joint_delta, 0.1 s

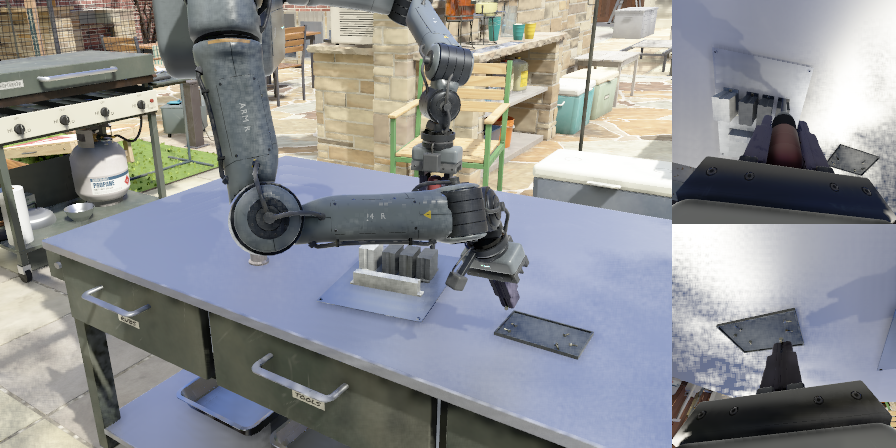R joints 4 22 -15 94 -49 -50 20, 487 -185 74, 39 26 -88, -74 66 -13, 2. L joints 82 23 -112 104 -65 -12 54, 389 84 158, -2 -4 -100, 91 -42 0, 34. Torso joints 530. Base. Camera 212 -1180 601, -2 93 -36, 100 1 -3

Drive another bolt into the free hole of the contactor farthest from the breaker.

R466563457541571582365498 L496502498498504497496476 B500500500
